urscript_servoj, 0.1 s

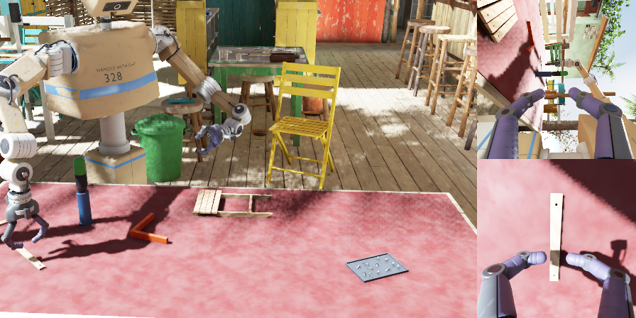R joints 81 69 -121 61 -52 15 9, 301 -630 39, 0 -1 -100, 19 98 -1, 26, tips 0 -21 130, 0 21 130. L joints 35 24 -35 50 -79 40 171, 376 81 154, 0 -100 0, 0 0 100, 35, tips 0 26 146, 0 -26 147. Torso joints 536. Base. Camera 1516 -1360 828, -51 77 -37, 83 55 0
servoj([1.4168, 1.2060, -2.1179, 1.0617, -0.9051, 0.2624, 0.1533]) # right
rq_move(203) # right
set_thumb([0.000, -0.021, 0.130]) # right
set_index([0.000, 0.021, 0.130]) # right
servoj([0.6094, 0.4127, -0.6060, 0.8775, -1.3794, 0.6971, 2.9824]) # left
rq_move(183) # left
set_thumb([0.000, 0.026, 0.146]) # left
set_index([0.000, -0.026, 0.147]) # left
set_torso([0.536])
set_base([0.000, 0.000, 0.0000])

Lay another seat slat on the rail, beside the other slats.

servoj([1.3412, 1.1653, -2.1178, 0.9950, -0.8425, 0.3001, 0.1530]) # right
set_thumb([0.000, -0.022, 0.129]) # right
set_base([0.000, 0.000, 0.0001])
